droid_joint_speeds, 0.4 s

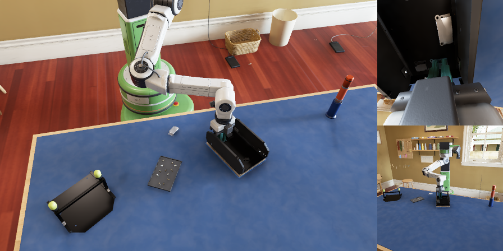R joints 51 70 -99 105 68 -86 50, 846 -32 795, 1 0 -100, 11 -99 0, 10. Torso joints 381. Base. Camera 1489 -558 1819, -57 33 -75, 49 87 0

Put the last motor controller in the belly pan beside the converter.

[0.00, 0.02, 0.03, 0.03, 0.03, -0.03, 0.01, 0.77, 0.000, 0.000, 0.000, 0.000]
